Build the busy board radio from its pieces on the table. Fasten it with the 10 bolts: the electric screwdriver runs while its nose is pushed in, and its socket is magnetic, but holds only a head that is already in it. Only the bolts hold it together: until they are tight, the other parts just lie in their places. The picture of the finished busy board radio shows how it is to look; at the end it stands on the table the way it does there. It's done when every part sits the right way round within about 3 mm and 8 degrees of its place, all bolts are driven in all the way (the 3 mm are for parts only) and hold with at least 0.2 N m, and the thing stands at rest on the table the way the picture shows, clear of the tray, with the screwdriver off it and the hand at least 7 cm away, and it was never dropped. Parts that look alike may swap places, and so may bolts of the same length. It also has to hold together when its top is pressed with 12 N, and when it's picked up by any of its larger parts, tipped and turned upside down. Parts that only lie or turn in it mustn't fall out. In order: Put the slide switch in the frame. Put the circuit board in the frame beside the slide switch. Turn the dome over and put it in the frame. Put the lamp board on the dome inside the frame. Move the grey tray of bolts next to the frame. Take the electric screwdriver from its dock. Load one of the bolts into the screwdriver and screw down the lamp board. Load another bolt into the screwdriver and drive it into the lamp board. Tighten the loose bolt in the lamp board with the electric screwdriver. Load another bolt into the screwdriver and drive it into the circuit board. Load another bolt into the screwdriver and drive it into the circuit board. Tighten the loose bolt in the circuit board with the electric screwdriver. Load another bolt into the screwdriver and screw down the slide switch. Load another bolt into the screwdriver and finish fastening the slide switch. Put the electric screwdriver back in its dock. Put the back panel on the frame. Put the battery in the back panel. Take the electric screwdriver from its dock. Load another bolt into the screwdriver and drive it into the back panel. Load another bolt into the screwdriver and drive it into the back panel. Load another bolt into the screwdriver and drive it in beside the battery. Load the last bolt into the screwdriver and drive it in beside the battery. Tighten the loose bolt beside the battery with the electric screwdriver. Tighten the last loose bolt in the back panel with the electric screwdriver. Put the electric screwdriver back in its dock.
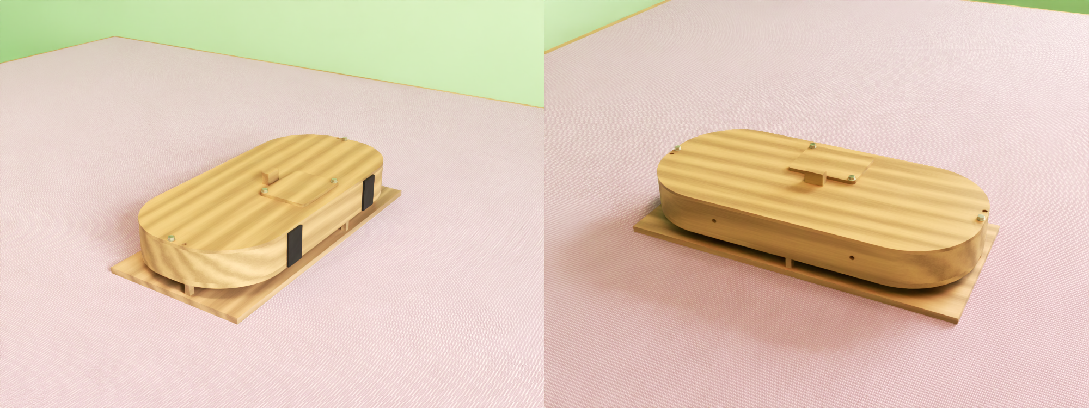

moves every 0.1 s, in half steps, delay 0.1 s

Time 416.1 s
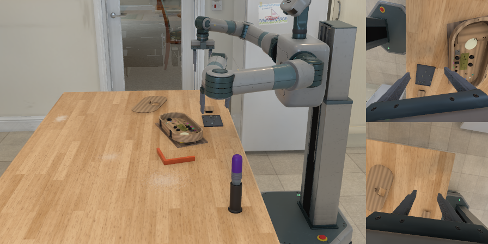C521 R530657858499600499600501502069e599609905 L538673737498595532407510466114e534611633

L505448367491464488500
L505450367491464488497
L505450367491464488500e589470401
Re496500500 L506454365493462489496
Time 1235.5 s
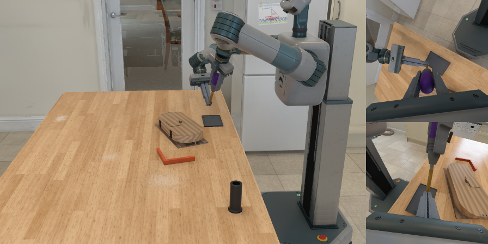C521 R534678772520567429404499472002e569628890 L539651757486587548559546434034e542563646

R501496498 L505500496
L505498499
hold
L503496502
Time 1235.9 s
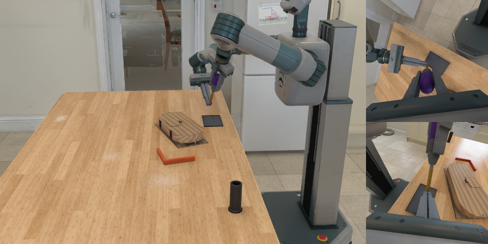C521 R534678772520567429404499472002e569628890 L539652757486587548559546434034e542563645

hold
L501496503
Le500500500
L500498500
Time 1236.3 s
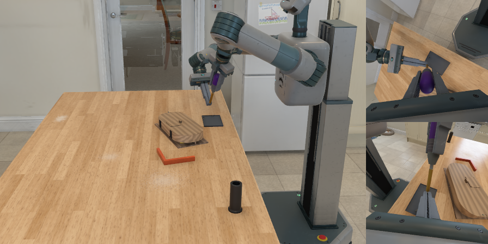C521 R534678772520567429404499472002e569628890 L539651757486587547559546434034e541562646

L501498498
L502500497
hold
hold
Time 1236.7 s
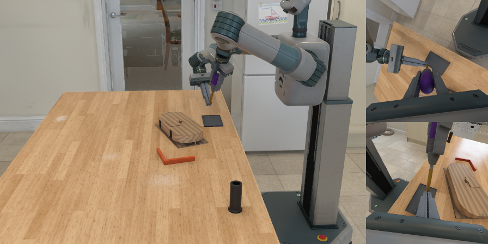C521 R534678772520567429404499472002e569628890 L539651757486587547559546434034e542562646

L504500498
hold
L503498499
hold
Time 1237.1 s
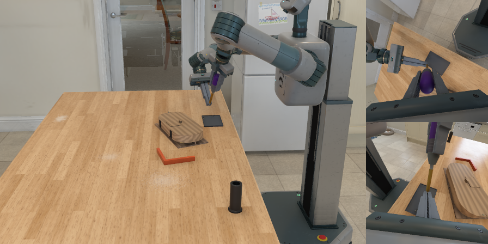C521 R534678772520567429404499472002e569628890 L539652757486587548559546434034e542562646

L502498501
L501500503
L500504504
L500506504
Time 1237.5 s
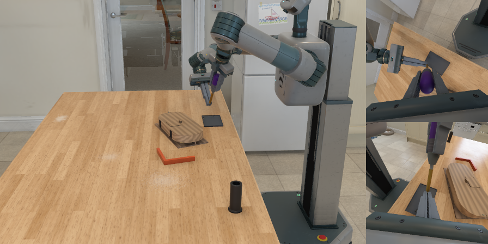C521 R534678772520567429404499472002e569628890 L539652757486587548559546434034e542562646

L500508504
L501506503
hold
hold
